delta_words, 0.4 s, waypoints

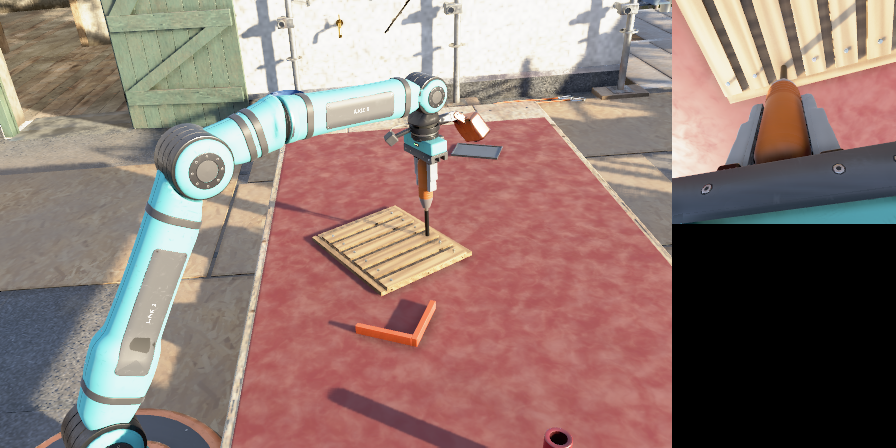R 163 668 1346, 2 100 -1, -49 1 87, 34. Base. Camera 832, -4 49 87, 100 8 0

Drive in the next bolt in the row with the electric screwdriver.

R right 9 down 5 near 18 tipaway 7 tipleft 4 close 10 B500500500
